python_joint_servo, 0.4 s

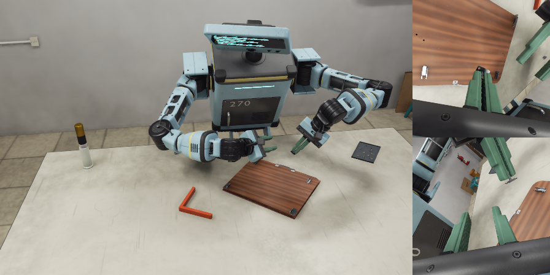R joints 97 30 -69 93 139 -67 -35, 442 18 196, -49 83 -26, 75 26 -60, 34. L joints 119 45 -83 106 -65 74 22, 470 111 180, -17 -51 -84, -54 -67 52, 3. Torso joints 355. Base. Camera 1675 -310 995, -85 5 -52, 8 100 -3
right.servo_j([1.689, 0.530, -1.207, 1.615, 2.432, -1.171, -0.611])
right.gripper.move(0.034)
left.servo_j([2.076, 0.791, -1.445, 1.844, -1.131, 1.300, 0.388])
left.gripper.move(0.003)
torso.move(0.355)
base.move(0.000, 0.000, 0.000)

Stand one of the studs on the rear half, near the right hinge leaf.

right.servo_j([1.829, 0.636, -1.302, 1.630, 2.324, -1.264, -0.322])
left.servo_j([2.135, 0.645, -1.645, 1.760, -1.460, 1.416, 0.630])
left.gripper.move(0.000)
